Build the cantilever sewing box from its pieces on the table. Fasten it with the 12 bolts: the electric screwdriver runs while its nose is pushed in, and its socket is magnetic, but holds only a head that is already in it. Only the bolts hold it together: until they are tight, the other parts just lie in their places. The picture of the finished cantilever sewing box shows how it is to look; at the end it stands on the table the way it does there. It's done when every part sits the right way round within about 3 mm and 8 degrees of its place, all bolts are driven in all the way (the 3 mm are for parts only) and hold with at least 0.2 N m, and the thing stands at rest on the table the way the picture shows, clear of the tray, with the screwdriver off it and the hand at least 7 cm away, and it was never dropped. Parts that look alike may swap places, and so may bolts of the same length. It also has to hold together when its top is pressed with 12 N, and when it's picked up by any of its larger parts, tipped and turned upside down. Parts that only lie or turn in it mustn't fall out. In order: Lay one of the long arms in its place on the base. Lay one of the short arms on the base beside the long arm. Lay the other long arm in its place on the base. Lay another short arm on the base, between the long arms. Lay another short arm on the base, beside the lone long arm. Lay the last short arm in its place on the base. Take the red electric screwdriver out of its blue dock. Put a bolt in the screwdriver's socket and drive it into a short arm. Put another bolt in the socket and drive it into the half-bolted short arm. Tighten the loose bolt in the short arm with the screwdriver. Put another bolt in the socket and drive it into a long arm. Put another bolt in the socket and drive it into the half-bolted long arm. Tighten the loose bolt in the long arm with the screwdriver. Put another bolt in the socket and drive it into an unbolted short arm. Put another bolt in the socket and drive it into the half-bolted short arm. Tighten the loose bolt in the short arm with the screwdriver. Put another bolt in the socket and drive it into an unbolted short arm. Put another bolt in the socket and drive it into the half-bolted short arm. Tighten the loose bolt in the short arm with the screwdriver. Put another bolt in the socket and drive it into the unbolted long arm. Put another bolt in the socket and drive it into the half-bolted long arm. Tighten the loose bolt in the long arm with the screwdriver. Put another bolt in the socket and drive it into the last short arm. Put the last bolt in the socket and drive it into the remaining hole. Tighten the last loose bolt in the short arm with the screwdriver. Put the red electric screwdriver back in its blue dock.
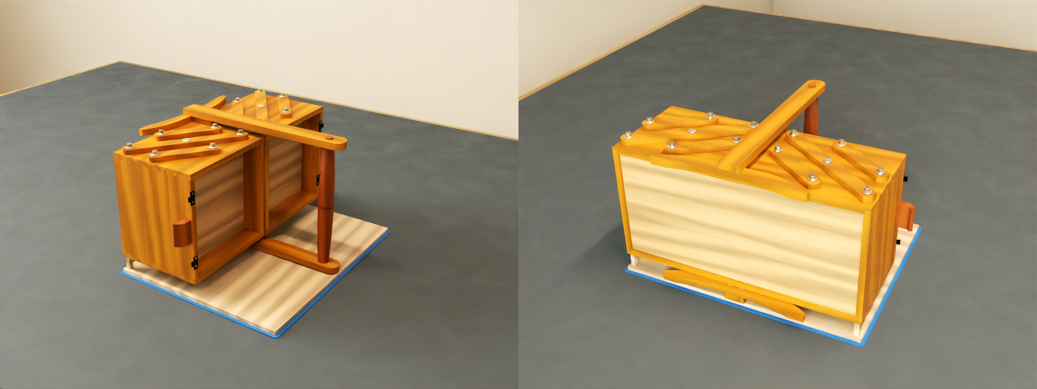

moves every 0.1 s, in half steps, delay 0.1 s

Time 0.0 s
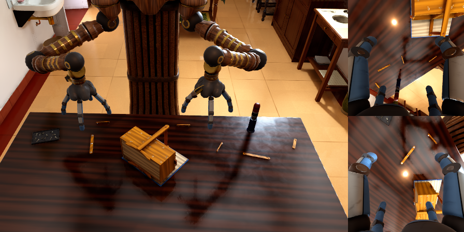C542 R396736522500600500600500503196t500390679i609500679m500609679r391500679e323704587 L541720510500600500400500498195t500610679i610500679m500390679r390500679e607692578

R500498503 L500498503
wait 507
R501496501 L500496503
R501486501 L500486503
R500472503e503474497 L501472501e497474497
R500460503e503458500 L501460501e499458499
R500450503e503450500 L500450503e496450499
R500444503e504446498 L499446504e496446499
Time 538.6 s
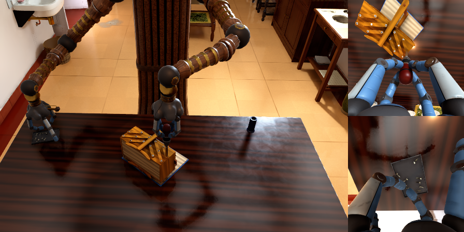C542 R320793553501600501427501432010t500485663i646500658m500515663r354500657e343713654 L494725477498600498572503569028t500523678i523499677m500476678r476500678e572647551

Lt498473482
Lt498473483
L503504503t498473483
Lt498473483
Lt498473482
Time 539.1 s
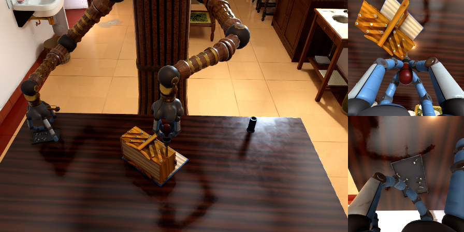C542 R320793553501600501427501432010t500485663i646500658m500515663r354500657e343713654 L494725477498600498572503569028t500523678i523499677m500476678r476500678e572648551

Lt498473482
L503504503t498473483
Lt498473483
L503504503t498473483
Lt498473482r539498473
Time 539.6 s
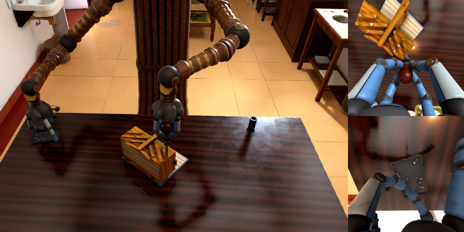C542 R320793553501600501427501432010t500485663i646500658m500515663r354500657e343713654 L494725477498600498572503570028t500523677i521497677m497476678r475502678e572648551

Lt498473482i466507475m508542469r541493472
L503504503t498473483i467509476m511543469r542490472
Lt498473483i465506475m506542469r541493472
Lt498473483i463504474r539496473
Lt498473483i462502473m500543469r538498473
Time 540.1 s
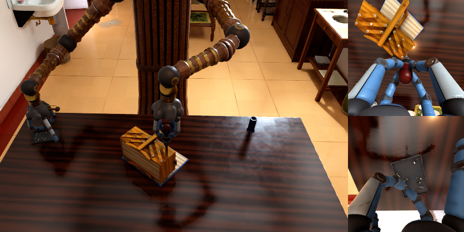C542 R320793553501600501427501432010t500485663i646500658m500515663r354500657e343713654 L494725477498600498572503570028t500523677i523500677m502475678r476498678e572648551

Lt498473482
L503506503t498473482
Lt498473483m499543469
Lt498473483r538499473
Lt498473483
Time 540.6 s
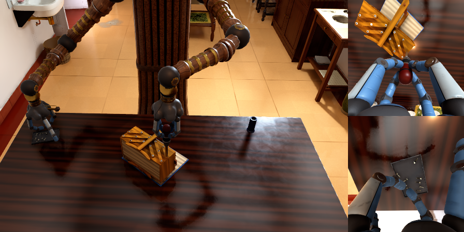C542 R320793553501600501427501432010t500485663i646500658m500515663r354500657e343713654 L494725477497600498572503569028t500523677i523500677m502476678r476499678e572648551

Lt498473483
Lt498473482i462501473
Lt498473482
Lt498473483
Lt498473483
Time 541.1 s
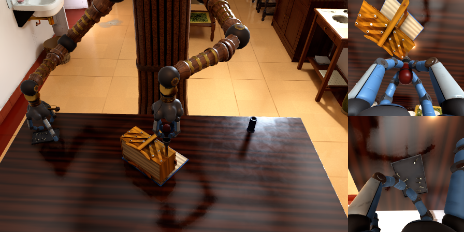C542 R320793553501600501427501432010t500485663i646500658m500515663r354500657e343713654 L494725477497600498572503569028t500523677i523500677m501476678r476499678e572648551

Lt498473483
Lt498473483m499543469
Lt498473483
Lt498473483
Lt498473483
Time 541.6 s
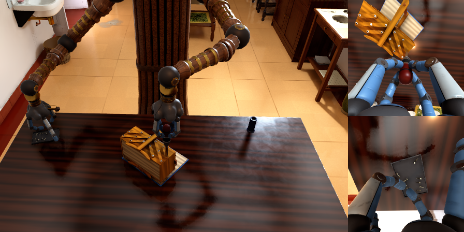C542 R320793553501600501427501432010t500485663i646500658m500515663r354500657e343713654 L494725477497600498572503569028t500523677i523500677m501476678r476499678e572648551

L503502503t498473483r538499474
L503498503t498473483
L503494503t498473483
L503492503t498473483
L503490503t498473482
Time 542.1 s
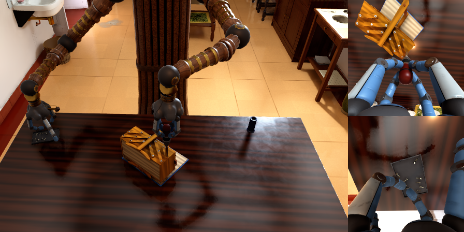C542 R320793553501600501427501432010t500485663i646500658m500515663r354500657e343713654 L494724477497600498572503569028t500523678i523500677m501476678r476499678e572648551

L503486503t498472482i462501473
L503482503t498472482
L503484506t498473482
L502488504t498473482
Lt498473482
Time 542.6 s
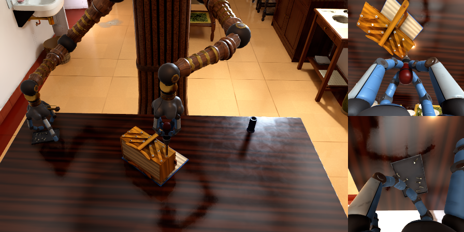C542 R320793553501600501427501432010t500485663i646500658m500515663r354500657e343713654 L494722478498600498572503570028t500523678i523500677m501476678r476500678e573647551

Lt498472482
Lt498472482
Lt498473482
Lt498473482
Lt498473482
Lt498472482
Lt498472482
Lt498473482
Lt498473482
Lt499473482
Lt499472482
Lt499472482
Lt499473482
Lt499473482
Lt499472482
Lt499472482
Lt499473482
Lt499473482
Lt499472482
Lt499472482
Lt499473482
Lt499473482
Lt499472482
Lt499472482
Lt499472482
Lt499473482m499543468
Lt499473482
Lt499472482
Lt499472482
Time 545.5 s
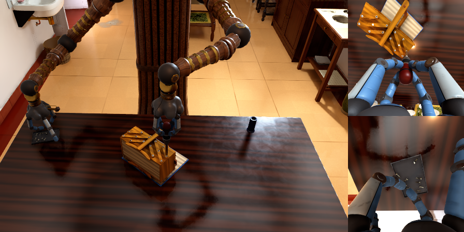C542 R320793553501600501427501432010t500485663i646500658m500515663r354500657e343713654 L494722477498600498572503569028t500523678i523500677m500476678r476500678e573646551

Lt499472482
Lt499472482
Lt499472482
Lt499472482
Lt499472482
Lt499472482
Lt499472482
Lt499472482
Lt499472482
Lt499472482
Lt499472482
Lt499472482
Lt499472482
Lt499472482
Lt499472482
Lt499472482
Lt499472482
Lt499472482i462501474m500543468
Lt499472482
Lt499472482
Lt499472482
Lt499472482
Lt499472482
Lt499472482
Lt499472482
Lt499472482
Lt499472482
Lt499472482
Lt499472482
Lt499472482r539499473
Lt499472482
Lt499472482
Lt499472482
Lt499472482
Lt499472482
Lt499472482
Lt499472482
Lt499472482
Lt499472482
Lt499472482
Lt499472482
Lt499472482
Lt499472482
Lt499472482
Lt499472482i462502474
Lt499472482
Lt499472482
Lt499472482
Lt499472482
Lt499472482
Lt499472482
Lt499472482
Lt499472482
Lt499472482
Lt499472482
Lt499472482
Lt499472482
Lt499472482
Lt499472482
Lt499472482
Lt499472482
Lt499472482
Lt499472482
Lt499472482
Lt499472482
Lt499472482
Lt499472482
Lt499472482
Lt499472482
Lt499472482
Lt499472482i462501474
Lt499472482
Lt499472482
Lt499472482
Lt499472482
Lt499472482
Rm500499500 L504494504t499472482
R500498506499494501500t500502499i498500501m500496498r502500502 L507482510t499472482e499488499
R499498507499488501500t500504497i495500505m500493495r507500506e494496500 L513470515t499472482
R499496507499488501500t500500501i501500499m501500500r499500500 L528470531500502500500t499472482e531486507
R499498507500490500500 L546480548t499472482
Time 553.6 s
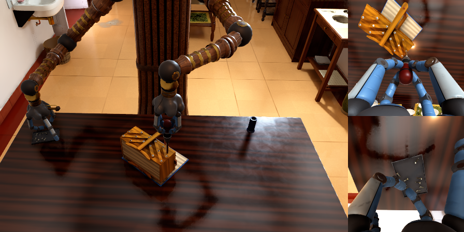C542 R319793553500600500430500429004t500487661i643500660m500511661r356500659e343712655 L495719479498600498572503570028t500523678i523500677m501476678r476500678e575644551

R499496504500494500500 L560480559500504500500t499472482
R503498503m500502501 L566484570501506499500t499472482e576494530
L567482572501506499500t499472482r539498473
L568482574503506500500t499472482
L567482575503506500500t499472482e572494540
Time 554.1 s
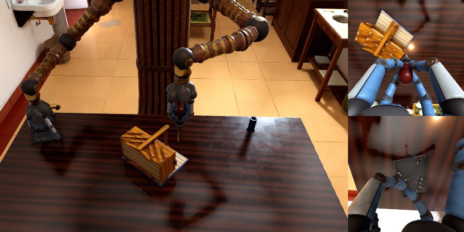C542 R319793554500600500433500425008t500486663i646500658m500514662r354500657e342711656 L510714495498600497575503566028t500523678i523500677m501476678r476500678e596642559

L567482575503506500500t499472482
L568482574503506500500t499472482
L568482571503506497500t499472482e564488548
Re500500494 L568482574503506497500t499472482
L568484574503508500500t499472482e562490554
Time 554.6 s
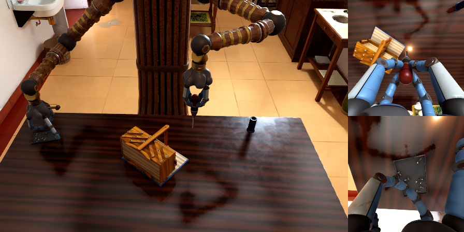C542 R319793554500600500433500425009t500486663i646500658m500514663r354500657e342711655 L528710515499600498578502562028t500523678i523500677m501476678r476499678e617640573

Re498508496 L568486574503508500500t499472482
L568478571503506500500t499472482r539499473
L568480574501506499500t499472482
L567486575503506497500t499472482
L564482570504506498500t499472482
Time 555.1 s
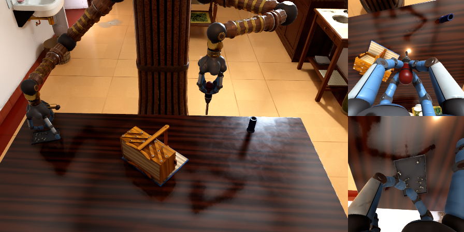C542 R319794554500600500433500425009t500486663i646500658m500514663r354500657e342712655 L546707535499600498582502557028t500523678i523500677m501476678r476499678e635637592

L559482563503506500500t499472482
L552484556t499472482
L546486551501502499500t499472482
L538488541501502499500
L530490533501502499500
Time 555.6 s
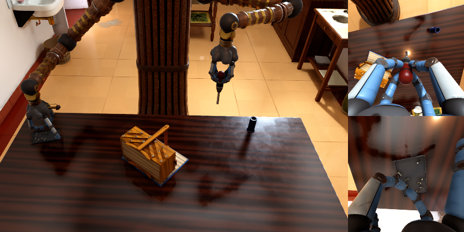C542 R319793554500600500433500425009t500486663i646500658m500514663r354500657e342712655 L561703552500600499585501553028t500523678i523500677m501476678r476499678e647637612

L522492526e511492526
L516494518
L509496511
hold
hold
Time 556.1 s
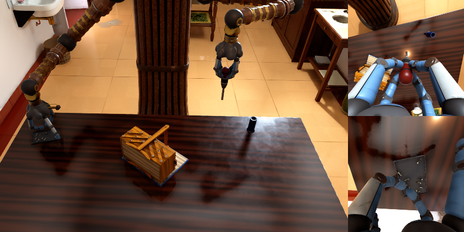C542 R319793554500600500433500425009t500486663i646500658m500514662r354500657e342712655 L567702557500600499585500553028t500523678i523500677m501476678r476499678e650636620

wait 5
Lr539500473
hold
hold
Li463500474
hold
hold
hold
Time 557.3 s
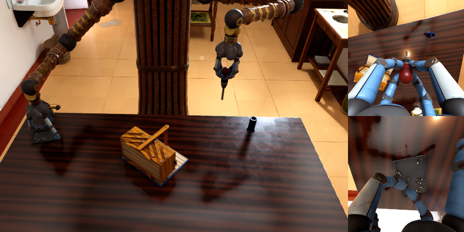C542 R319793554500600500433500425009t500486663i646500658m500514663r354500657e342712655 L566702557500600500585500553028t500523678i523500677m501476678r476500678e650636619

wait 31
Lm499543469
hold
hold
Li463501475
hold
R500504503500506500500m500501500 Lr539499473
R499512501500516500500
R499518501499524501500
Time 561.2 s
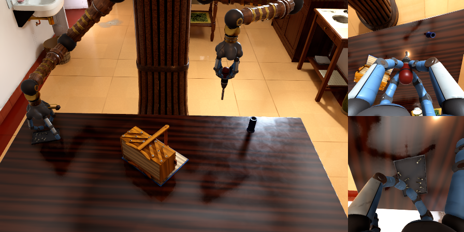C542 R319794554500600500432500427009t500486663i646500658m500514662r354500657e342713655 L567702557500600500585500553028t500523678i523500677m501476678r476500678e650636619

R499520501499530501500
R497522500500530500500
R499524501500528500500e514510488
R499524501499522501500
R497528503
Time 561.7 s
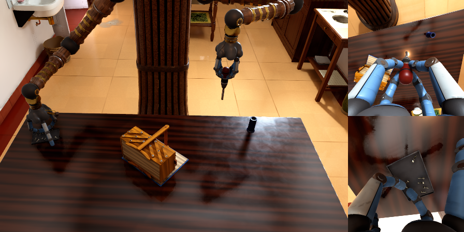C542 R318800554500600500415500447009t500486663i646500658m500515663r354500657e347717653 L567702557500600500585500553028t500523678i523500677m501476678r476500678e650635619

R499524501
R499516501
R500508503
hold
Rt500499500
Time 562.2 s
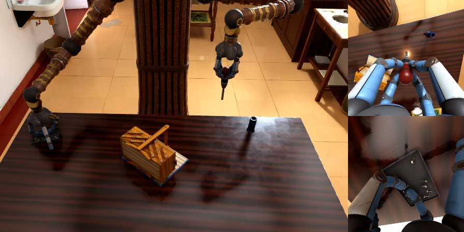C542 R318806554500600500413500451009t500486663i646500658m500515662r354500657e349718652 L567702557500600500585500553028t500523678i523500677m501476678r476500678e650635619

hold
Rt500498501
Rm499500501
Rt500498501
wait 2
Rt500501501m500498501
Rt500504500m500495500
Rt500505500
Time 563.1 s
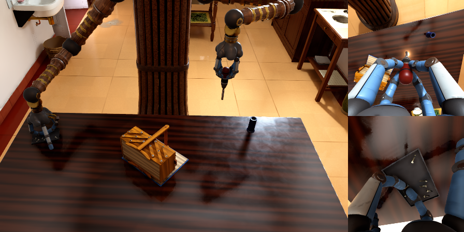C542 R318806554500600500413500451009t500485663i646500658m500514663r354500657e349719653 L567702557500600500585500553028t500523678i523500677m501476678r476500678e650635619

Rt500505500m500495500
Rt500504500m500496500
Rm500499500
Rt500501499i497500502m500497498r503500503
Rt500501499i493500506r507500506
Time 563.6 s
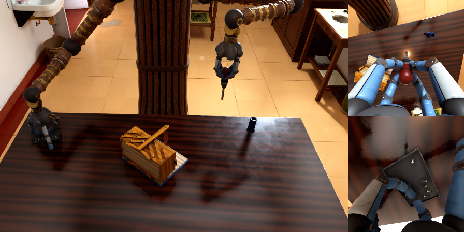C542 R318806554500600500413500451000t500492663i646500658m500508663r354500657e349719653 L567702557500600500585500553028t500523678i523500677m501476678r476500678e650635619

Ri493500506r508500506
Ri494500505r507500505e539534484
Ri493500505r507500505
Ri494500504
Rr504500503
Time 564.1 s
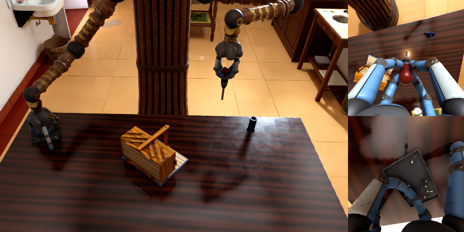C542 R318806554500600500413500451000t500492662i637500665m500507662r364500665e354723651 L567702557500600500585500553028t500523678i523500677m501476678r476500678e650635619

R501502501i497500502r503500502
hold
hold
Rm500498499r503500502
hold
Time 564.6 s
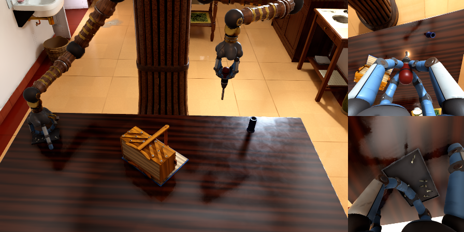C542 R318806554500600500413500451000t500492662i634500667m500507662r366500666e354723651 L567702557500600500585500553028t500523678i523500677m501476678r476500678e650635619

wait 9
Rt500502499
hold
hold
hold
hold
hold
hold
hold
hold
Lm500543468
hold
hold
R501496501t500505496i498500501m500493495r502500501 L494498500
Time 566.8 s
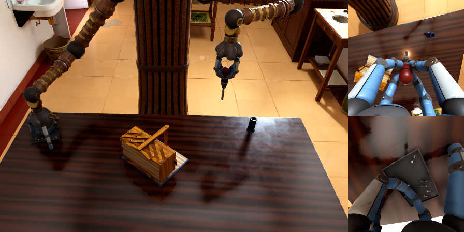C542 R318806554500600500413500451000t500492662i634500667m500507662r366500666e354723651 L567702557500600500585500553028t500523678i523500677m501476678r476500678e650635619

R501484501t500511491i497500502m500484488r503500502 L479502497500500503500
R507470495500498497500t500516485i494500504m500476478r506500504 L460506490499500504500
R521460486500492494500i493500505r507500504 L446508485498500509500
R539458476498486487500t500514487i492500505m500479481r508500505 L433510481496498510500e475520450
R555458464496478480500t500512490m500483485e483484471 L423514478496496513500
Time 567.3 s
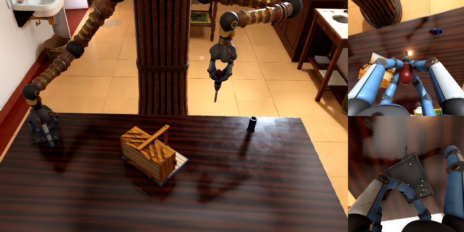C542 R321799552503600500415502447000t500493662i627500671m500506662r373500671e353722651 L557704554496600499585504553028t500523678i523500677m501476678r476500678e648639613

R566460455496470475500t500510492i498500501m500486489r502500501 L416516476496496516500e467532442
R576462450493466472500t500507494i502500498m500490492r498500499e485486454 L411518475496496516500
R576458448490464469500t500505496i506500497m500494495r494500497 L410514474495496517500
R576458450486460465500t500503497i508500495m500496497r492500495 L410514477494496519500
R580460452482460464500i508500495r492500495 L410516477495496520500
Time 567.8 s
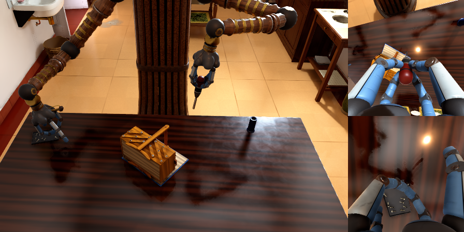C542 R341788538528596498438517423000t500493662i628500671m500507663r372500671e350718642 L532709546482598496581517556028t500523678i523500677m501476678r476499678e638646597

R576458450479460464500i507500495r493500495 L411516475495496520500
R576460450479460464500i506500496r494500496 L411520475494494521500e459552465
R577460449476462464500 L410520474495494523500t501472482
R579462450472466466500e509488449 L410518474495496523500t501472482i463500475
R577460452469468466500i501500499r499500499 L413516474495496523500t501472482
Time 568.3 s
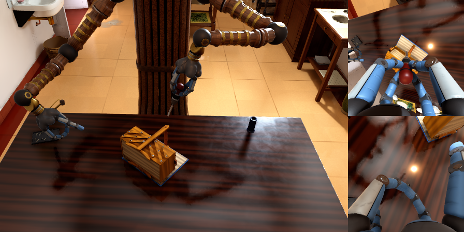C542 R364777524559581497477513404000t500492662i637500665m500507662r363500665e351715628 L506715538465593491574533559028t500523678i523500677m501476678r476499678e627660586

R575460452470472467500 L414516475495494523500t501472482e455554478
R573462453472476471500 L414518475495494523500t501472482
R570466456474480476500 L411520475495496523500t501472482m499543468
R565470462478486480500 L411518475497496521500t501472482e447552481
R557476471482490484500t500503498 L411516475497494521500t501472482
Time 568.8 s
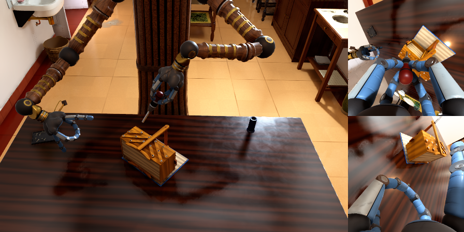C542 R384767511579561495502490400000t500493662i638500664m500506662r362500664e356713616 L480721530448584487563548561028t500523678i523500677m501476678r476500678e614675579

R549490480487492488500m501497498 L413516474497494521500t501472482
R541502489491496492500 L413516474495496520500t501472482e441546484
R531506496 L413516474495496520500t501472482
R521506501 L416516476496496519500t501472482
L423516478496496516500t501472482e440532488
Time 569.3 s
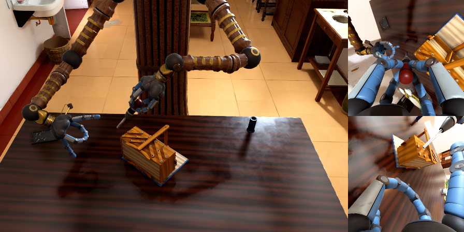C542 R395766506584554495506482402000t500493662i638500664m500506662r362500664e360715611 L454726522435574484552559562028t500523678i523500677m501476678r476500678e597687574

L430514479496496513500t501472482
L438510481498498511500t501472482
R503498503 L448506485498498511500t501472482
L460504490t501472482
L470500494497498506500t501472482e473504491
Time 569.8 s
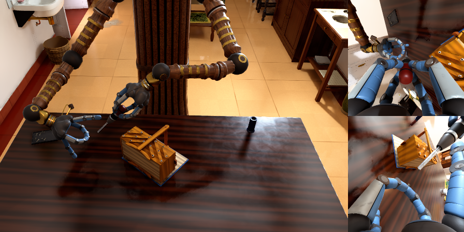C542 R396766506584554494505482402000t500493662i638500664m500506662r362500664e361715611 L436731517428567482545564562028t500523678i523500677m501476678r476500678e583694571

L479498497t501472482
L489498500t501472482
Lt501472482
Lt501472482
L503496503t501472482
Lt501472482
